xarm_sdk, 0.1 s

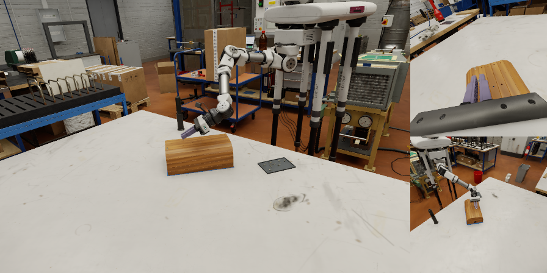R 975 78 165, 81 -35 -47, -42 -91 -4, 6. Base. Camera 1449 1051 661, -47 -77 -42, -84 54 -5
arm.set_servo_cartesian([974.9, 77.7, 164.8, -175.6, -61.9, -28.4])
arm.set_gripper_position(47)
base.move(0.0, 0.0, 0.0)

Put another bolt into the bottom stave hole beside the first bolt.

arm.set_servo_cartesian([987.5, 67.4, 149.9, -178.8, -65.1, -25.0])
arm.set_gripper_position(3)
